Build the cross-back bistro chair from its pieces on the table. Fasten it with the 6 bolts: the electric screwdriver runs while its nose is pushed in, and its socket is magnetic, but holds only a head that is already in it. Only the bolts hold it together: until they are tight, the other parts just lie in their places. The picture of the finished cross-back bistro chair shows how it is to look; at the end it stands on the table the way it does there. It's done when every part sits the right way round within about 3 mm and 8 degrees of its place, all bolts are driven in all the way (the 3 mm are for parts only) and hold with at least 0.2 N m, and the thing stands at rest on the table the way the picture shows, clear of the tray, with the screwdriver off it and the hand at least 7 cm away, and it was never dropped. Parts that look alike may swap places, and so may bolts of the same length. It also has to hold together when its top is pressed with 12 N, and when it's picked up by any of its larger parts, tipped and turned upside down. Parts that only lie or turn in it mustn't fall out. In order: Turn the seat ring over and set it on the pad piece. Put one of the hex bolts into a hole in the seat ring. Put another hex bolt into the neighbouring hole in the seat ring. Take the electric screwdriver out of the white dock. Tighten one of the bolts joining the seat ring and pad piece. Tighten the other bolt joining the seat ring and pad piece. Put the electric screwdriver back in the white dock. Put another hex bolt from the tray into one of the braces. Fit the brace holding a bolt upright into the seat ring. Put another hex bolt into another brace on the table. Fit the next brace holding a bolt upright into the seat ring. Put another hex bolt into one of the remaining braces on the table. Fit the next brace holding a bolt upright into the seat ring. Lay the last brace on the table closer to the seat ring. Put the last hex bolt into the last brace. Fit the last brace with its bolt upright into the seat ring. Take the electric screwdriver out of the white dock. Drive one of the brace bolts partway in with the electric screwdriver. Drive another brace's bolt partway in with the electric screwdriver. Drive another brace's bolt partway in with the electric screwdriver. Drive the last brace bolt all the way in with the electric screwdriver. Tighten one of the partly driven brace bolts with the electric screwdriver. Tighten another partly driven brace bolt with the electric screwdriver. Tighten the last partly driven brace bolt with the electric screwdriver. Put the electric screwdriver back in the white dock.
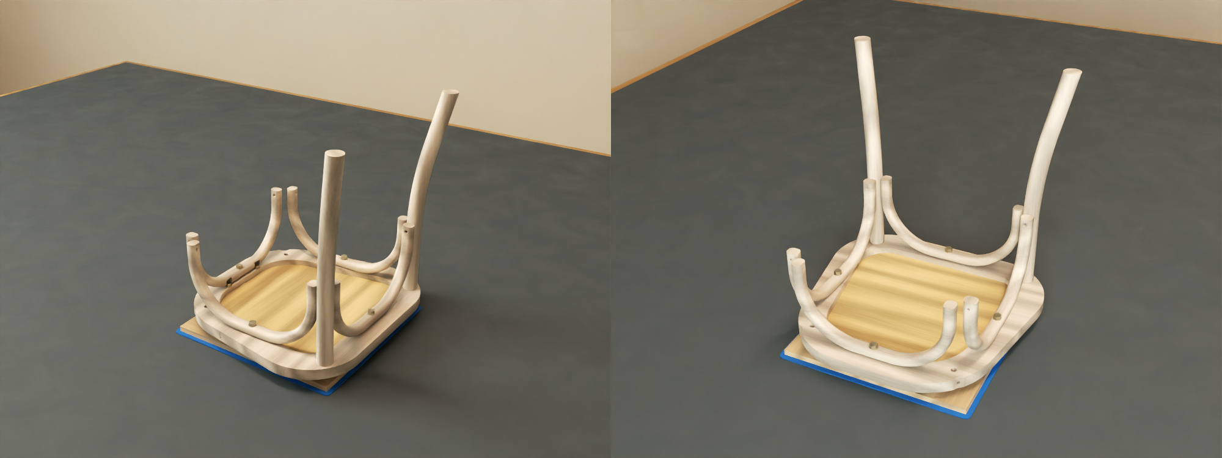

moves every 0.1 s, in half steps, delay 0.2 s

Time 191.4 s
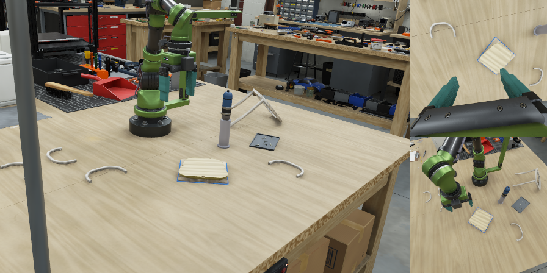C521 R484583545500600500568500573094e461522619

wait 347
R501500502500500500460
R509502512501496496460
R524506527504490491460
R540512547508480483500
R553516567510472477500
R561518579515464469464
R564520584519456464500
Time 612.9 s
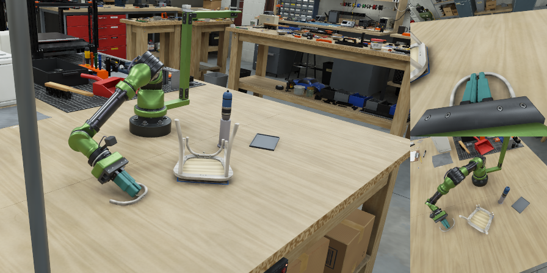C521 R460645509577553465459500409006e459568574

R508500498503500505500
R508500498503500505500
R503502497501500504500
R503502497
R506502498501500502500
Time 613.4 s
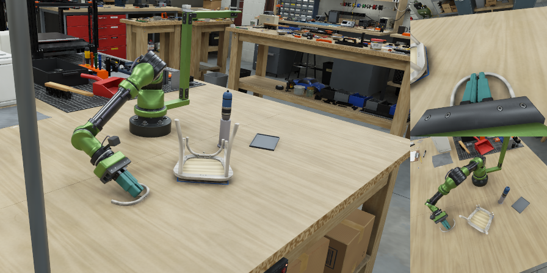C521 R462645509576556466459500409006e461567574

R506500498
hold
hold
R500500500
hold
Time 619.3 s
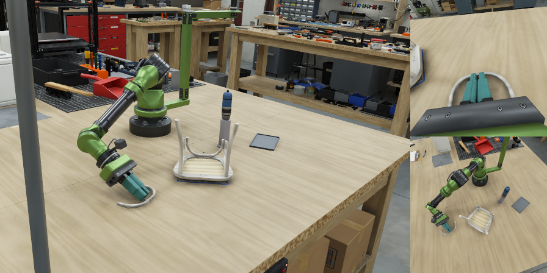C521 R466646506575557467459500409006e464569574

R493500504
hold
hold
hold
hold
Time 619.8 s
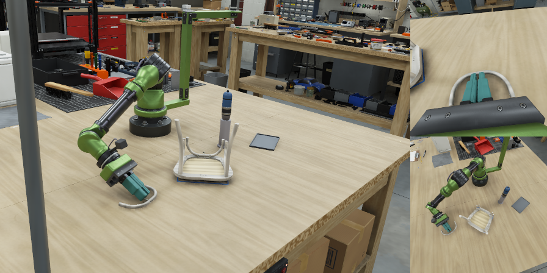C521 R466646506575557466459500409006e464569574

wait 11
R504500501499500496500
R507498502496500493500
R506498500496500493500
R506498498
R506500498501500502500
R506500498501500504500
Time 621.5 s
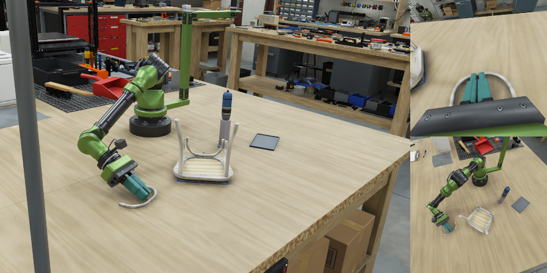C521 R468645506577553465459500409006e463569574

R506502498503500503500
R506502498503500503500
R506502498502500506500
hold
R506502498502500501500
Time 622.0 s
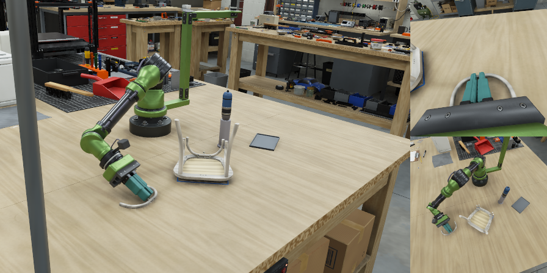C521 R469645505576556466459500409006e465568574

R507502496502500501500
hold
R502502499
hold
hold
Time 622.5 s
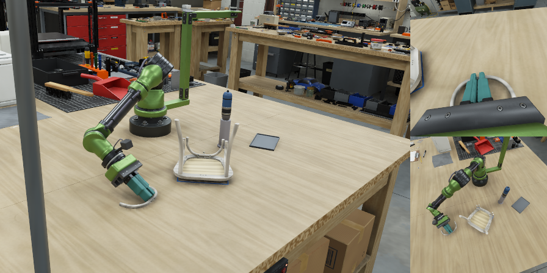C521 R470645505575558466459500409006e467568575

hold
hold
hold
hold
hold
hold
hold
hold
hold
R500502500500500500514
R500502500500500500505
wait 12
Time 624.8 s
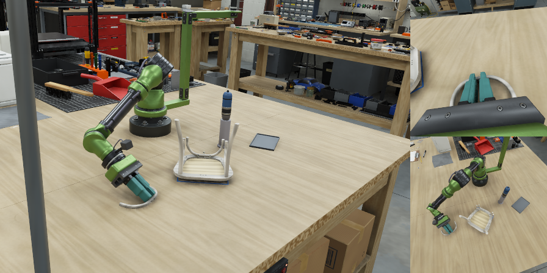C521 R470646505575558466459500409011e467568575

hold
hold
hold
hold
hold
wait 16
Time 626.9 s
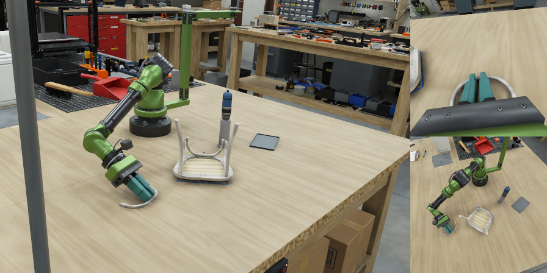C521 R470646505575558466459500409011e467568575

hold
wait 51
R498498501
R495488503496496501500
R489480505491492505540
R488480503480484510540
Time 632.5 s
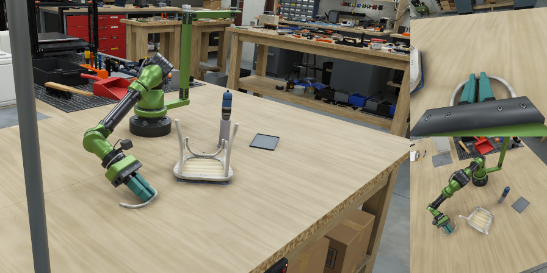C521 R470645505575558467459500409011e467568575

R492482502469476515540
R494484502460468519540
R494486502456464520540
R494486502454464521539
R497486503454464521500e495488505
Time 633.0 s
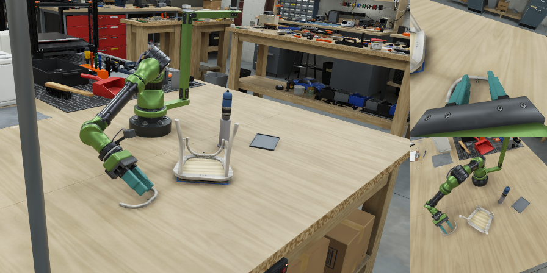C521 R467640506574558467481470406048e464564576

R495486503454462521500
R497486503454462521500
R497488503454464521500
R495488503454464521500
R495488503452462521500
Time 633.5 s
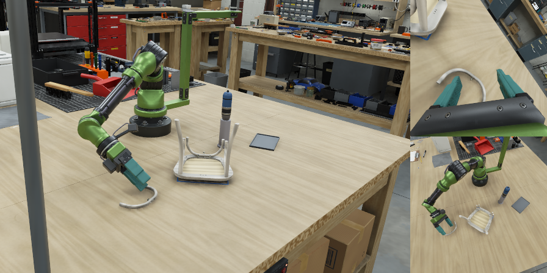C521 R466636506574558467521433429080e462560577

R495490503452462521500
R493494504454464521500
R491496505456464520500
R491496505454462521500e488494503
R493494504454462521500
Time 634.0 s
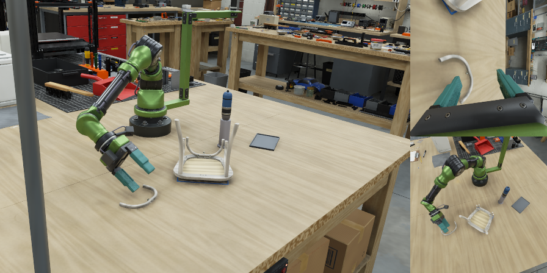C521 R465634507574558467553419477080e458556579

R493492504454462521500
R493490504454462521500
R494490502454464521500
R494488502454464521500
R494486502454462521500
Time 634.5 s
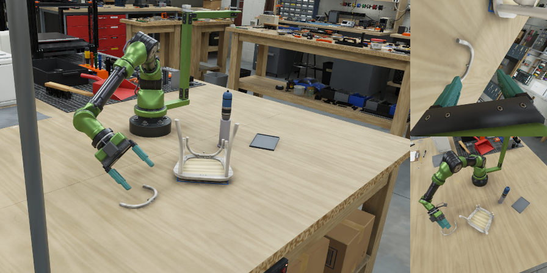C521 R463632508574558468567433533080e454553581

R494486500454462521500
R494488500454462521500
R494492502456464520500e493492506
R496502501458466520500
R498514501463470518500
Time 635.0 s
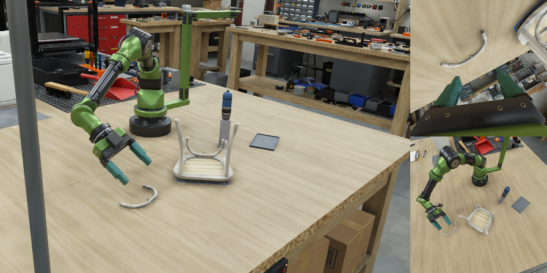C521 R461628509574559468556471577080e450550583

R498522501473478514500
R498528501484486509500
R498530501493494504500
R500528500
R500516500
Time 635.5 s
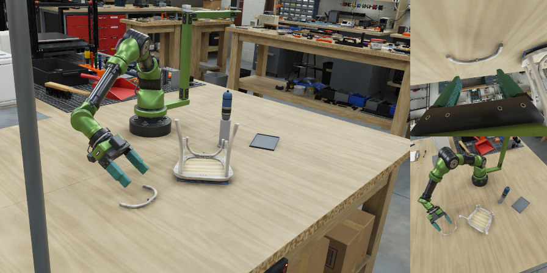C521 R460633509573560469540499592080e448551582

hold
hold
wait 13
R500508500
R500518500
R499526498
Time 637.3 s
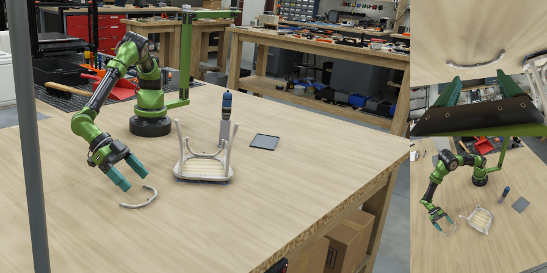C521 R460636509573560468540500592080e447553581

R501530498
R502528499
R500524500
R500516500
R500510500500500500514
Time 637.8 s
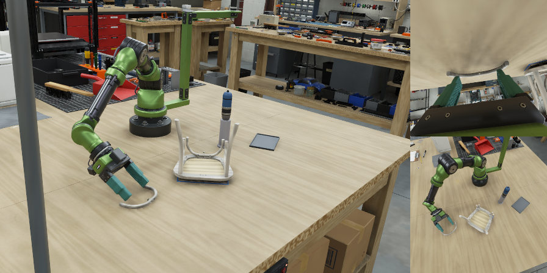C521 R460643509573560468540500592080e446557578

hold
hold
hold
hold
hold
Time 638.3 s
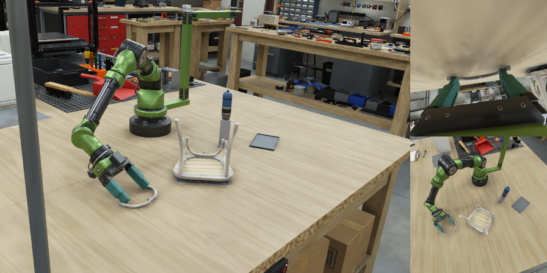C521 R460645509573560468540500592092e446559578

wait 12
R500494500
R498478501
R498458501499498502500
R498436501494494508500e516460523
R501418502487490514500
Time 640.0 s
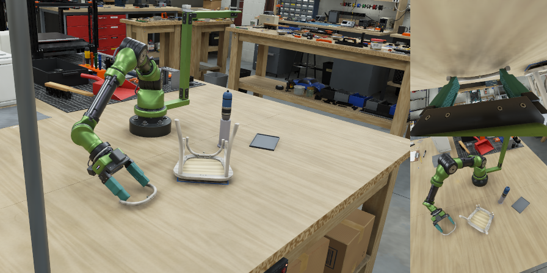C521 R460642509573560468540500592092e446557578

R502406501482486517500
R504402501479484522500
R504400499476480527500
R506400498475478530500
R504398499473476532500
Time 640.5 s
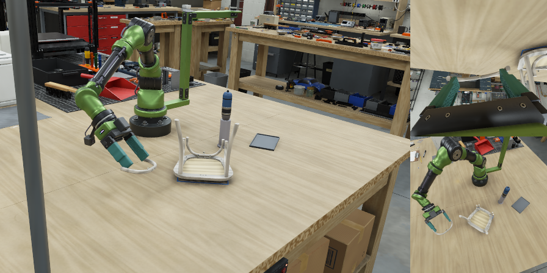C521 R461618509567567467527520594092e451543588

R502398501473472532500
R508402506472470534500e519466547
R520408511472470536500
R538422519474470536500
R555442527474470536500
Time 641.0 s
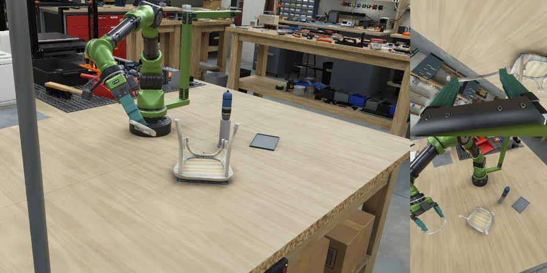C521 R462591510552577463492547588090e455531602

R569468533475468538500
R578486537475466540500
R584498542478466541500
R586502543478466541500
R586502541480466541500
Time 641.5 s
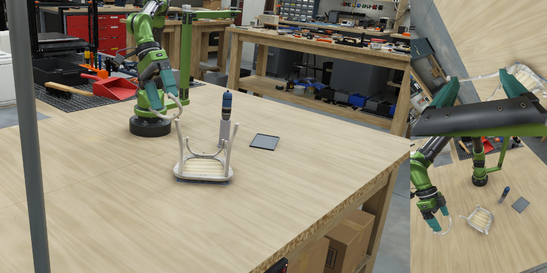C521 R480580518535583457449555566090e461522619

R583508538482466540500
R573526534484468540500
R560550530485470537500
R539578521487470537500
R520596513487472535500
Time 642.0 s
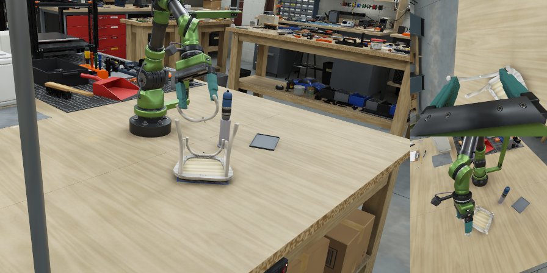C521 R502584529517585450414537535091e465520629

R511604511488474532500
R507602511490476532500
R505596511493480527500e561524488
R506588513494484522500
R504574522496490516500
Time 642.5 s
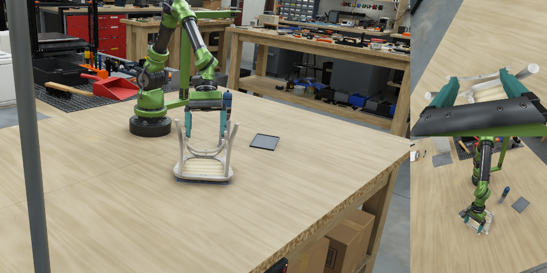C521 R506610532503582443401510508092e475523626

R501560527498494509500
R500542523
R498526517
R496512509
hold
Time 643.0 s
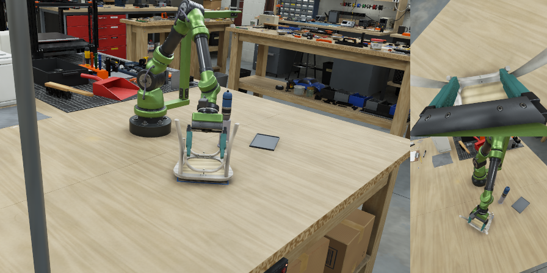C521 R507627538499581441400500501092e488529627

R500500500
hold
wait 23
R501500504
R501502510498500501500
R501504510
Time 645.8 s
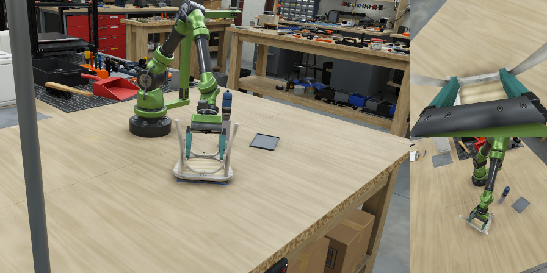C521 R507628539499581441400500501092e489529627

R498506509
R500504506
R499504502
R498504501
hold
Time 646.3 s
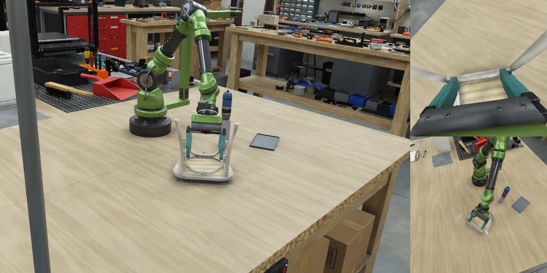C521 R507629541499580440400500501092e491529629

hold
hold
hold
hold
hold
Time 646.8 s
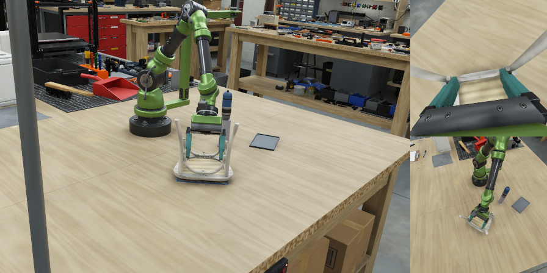C521 R507629541499580440400500501092e491529629

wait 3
R499502498
hold
R499506498
R501508498
hold
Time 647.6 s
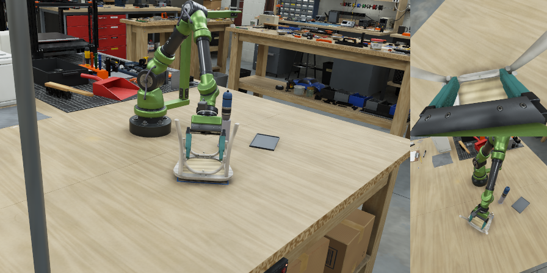C521 R507630541499580441400500501092e491530629

R502504499
hold
hold
hold
hold
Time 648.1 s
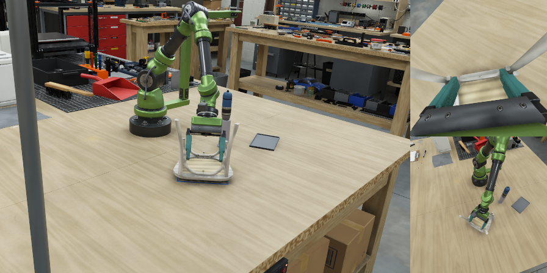C521 R507631541499580440400500501092e492530628

hold
hold
hold
hold
hold
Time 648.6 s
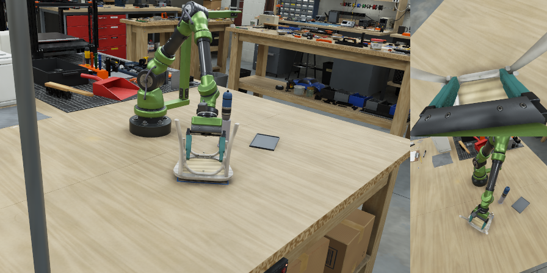C521 R507631541499580440400500501092e492530628

hold
hold
hold
hold
hold
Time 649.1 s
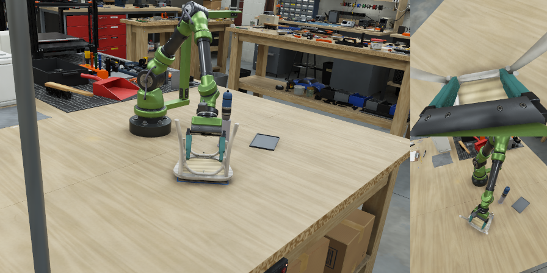C521 R507631541499580440400500501092e492530628

hold
hold
hold
hold
hold
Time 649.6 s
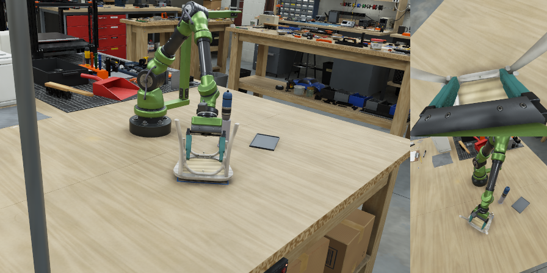C521 R507631541499580440400500501092e492530628

hold
hold
hold
hold
hold
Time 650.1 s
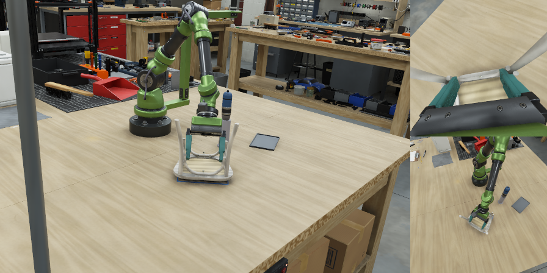C521 R507631541499580440400500501092e492530628

hold
hold
hold
hold
hold
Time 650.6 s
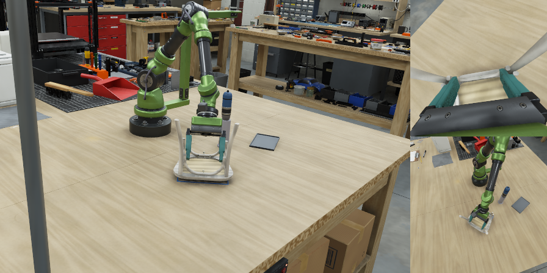C521 R507631541499580440400500501092e492530628

R501504502498500501500
R501504504494500500500
hold
R501502504498500501500
hold
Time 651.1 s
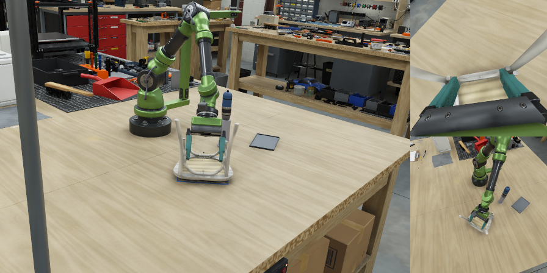C521 R507631541499579438400500502092e494531630

hold
hold
hold
hold
hold
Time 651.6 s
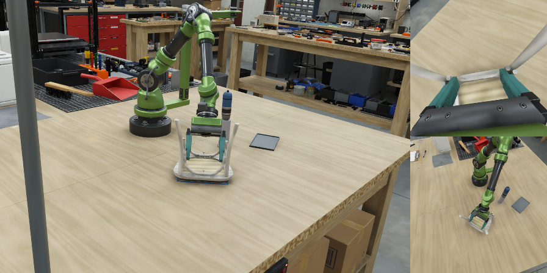C521 R507631541499578437400500502092e496532632

hold
hold
hold
hold
hold
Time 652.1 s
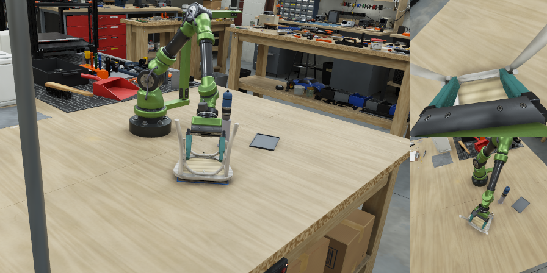C521 R507631541499578437400500502092e495532632

hold
hold
hold
hold
hold
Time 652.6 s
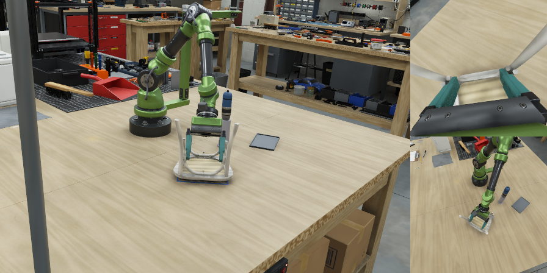C521 R507631541499578437400500502092e495532632

hold
hold
hold
hold
hold
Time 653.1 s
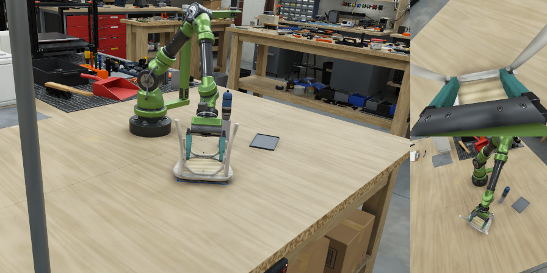C521 R507631541499578437400500502092e495532632

hold
hold
hold
hold
hold
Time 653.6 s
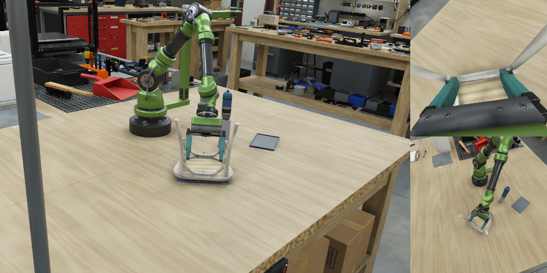C521 R507631541499578437400500502092e495532632

hold
hold
R500502500502500499490
hold
hold
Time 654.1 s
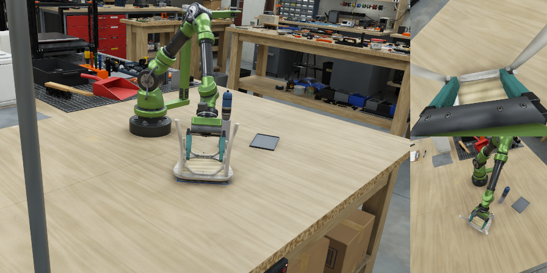C521 R507631541499578437400500502092e495532632

hold
hold
hold
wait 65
R501496502
R500480508
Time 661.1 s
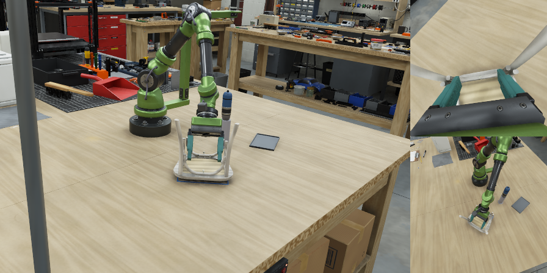C521 R507631541499578438400500502082e495531631

R502462516501500502478
R508442521503502505500
R517428526506502507500
R525418531506504509500
R528416536506506513500
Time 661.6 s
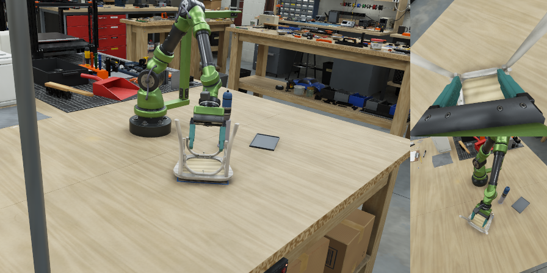C521 R508621545497579439400498502078e489527635

R531414537506508515500
R532414541504510514500
R532416551500510515500e495496528
R535424561496512516500
R539442570493512514500e508502521
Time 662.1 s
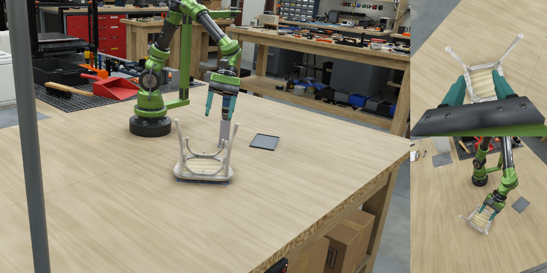C521 R516597556484581443401486508060e478521641

R543460575491514513500e509504512
R545476583486514510500e515506508
R543488590484516509500
R539498593481516505500e524510514
R536502594480516501500e522510506
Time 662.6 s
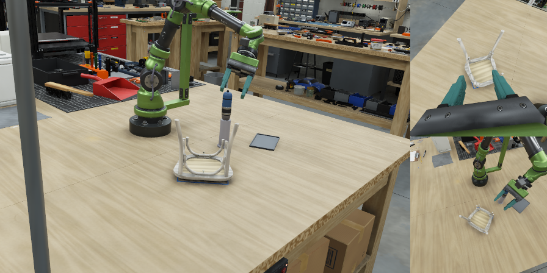C521 R527585576468573440405477522060e479522647

R527500592481518497500
R521504596482518494500e520510513
R518508599483516492500e519510507
R514514598485516490500e521510509
R507524597487516489500e520512513
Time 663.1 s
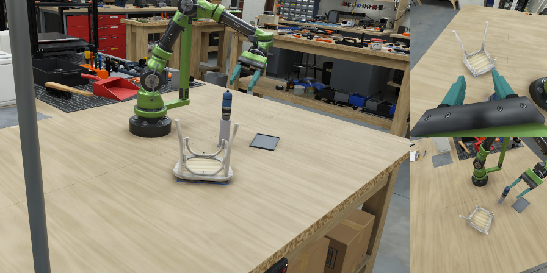C521 R535585603459562433410484540060e485524651

R500528591489514489500e519510509
R494530578491510490500
R490532556494508493500
R486534524497506495500
R481530497
